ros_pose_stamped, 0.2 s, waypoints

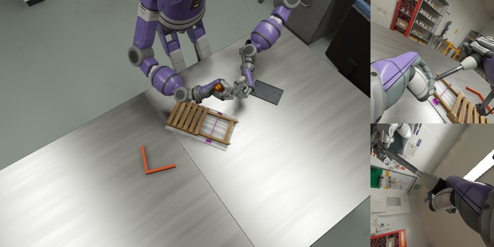R 531 -150 232, 97 21 12, -24 80 55, 0, tips 35 63 103, 20 37 70, 5 36 69, -9 32 63. L 470 -79 104, 9 -91 -40, -100 -7 -7, 0, tips 17 -41 106, 19 -53 108, 6 -45 63, -10 -43 56. Base. Camera 899 -590 1100, -39 22 -89, 55 84 -3
right_pose: {position: {x: 0.5312, y: -0.1503, z: 0.2317}, orientation: {x: 0.126, y: 0.651, z: 0.293, w: 0.689}}
right_gripper: {position: 0.0000}
right_thumb: {thumb_x: 0.0354, thumb_y: 0.0631, thumb_z: 0.1029}
right_index: {index_x: 0.0198, index_y: 0.0365, index_z: 0.0697}
right_middle: {middle_x: 0.0055, middle_y: 0.0355, middle_z: 0.0691}
right_ring: {ring_x: -0.0091, ring_y: 0.0320, ring_z: 0.0633}
left_pose: {position: {x: 0.4700, y: -0.0788, z: 0.1042}, orientation: {x: 0.601, y: -0.585, z: 0.418, w: 0.351}}
left_gripper: {position: 0.0000}
left_thumb: {thumb_x: 0.0173, thumb_y: -0.0409, thumb_z: 0.1058}
left_index: {index_x: 0.0189, index_y: -0.0534, index_z: 0.1076}
left_middle: {middle_x: 0.0065, middle_y: -0.0450, middle_z: 0.0627}
left_ring: {ring_x: -0.0098, ring_y: -0.0430, ring_z: 0.0559}
base: {forward: 0.0000, left: 0.0000, turn_left: 0.000}

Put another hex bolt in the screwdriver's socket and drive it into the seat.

right_pose: {position: {x: 0.5337, y: -0.1510, z: 0.2309}, orientation: {x: 0.143, y: 0.662, z: 0.278, w: 0.681}}
right_thumb: {thumb_x: 0.0347, thumb_y: 0.0656, thumb_z: 0.1018}
right_index: {index_x: 0.0218, index_y: 0.0455, index_z: 0.0547}
right_middle: {middle_x: 0.0055, middle_y: 0.0451, middle_z: 0.0567}
right_ring: {ring_x: -0.0108, ring_y: 0.0440, ring_z: 0.0533}
left_pose: {position: {x: 0.4702, y: -0.0788, z: 0.1043}, orientation: {x: 0.600, y: -0.585, z: 0.418, w: 0.351}}
left_thumb: {thumb_x: 0.0182, thumb_y: -0.0463, thumb_z: 0.1029}
left_index: {index_x: 0.0200, index_y: -0.0483, index_z: 0.1041}
left_ring: {ring_x: -0.0098, ring_y: -0.0430, ring_z: 0.0558}
base: {forward: 0.0002, left: -0.0001, turn_left: 0.000}
